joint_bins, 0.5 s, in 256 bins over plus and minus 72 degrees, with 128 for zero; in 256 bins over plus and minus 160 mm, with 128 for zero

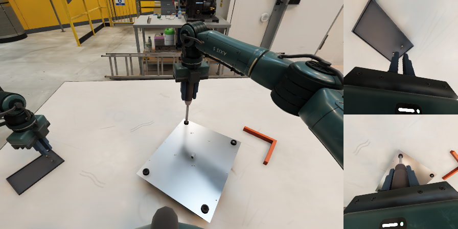R joints 91 9 -81 48 -96 97 29, 602 -82 191, 0 0 -100, 18 -98 0, 30. L joints 68 64 -77 80 -98 82 104, 484 441 50, 0 0 -100, 100 -3 0, 12. Torso joints 343. Base. Camera 114 -3 520, 76 -3 -65, -3 -100 0

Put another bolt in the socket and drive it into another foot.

128 130 128 130 128 128 129 3 128 128 128 128 128 128 128 28 128 128 128 128
